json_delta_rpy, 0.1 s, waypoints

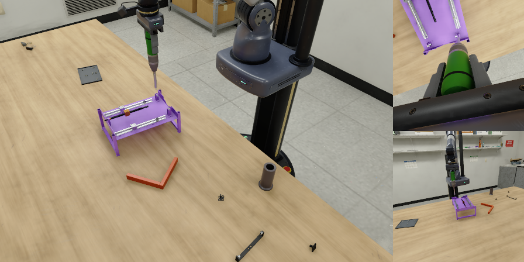R 428 -129 305, -1 0 -100, -13 -99 0, 37. Base. Camera 935 776 842, -46 -58 -67, -79 61 1

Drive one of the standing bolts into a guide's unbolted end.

{"arm": {"position": {"x": 26.3, "y": -5.2, "z": 3.6}, "rotation": {"roll": 0.0, "pitch": 0.5, "yaw": 0.0}, "grip": 0.00}, "base": {"forward": 0.0, "left": -0.1, "turn_left": 0.0}}
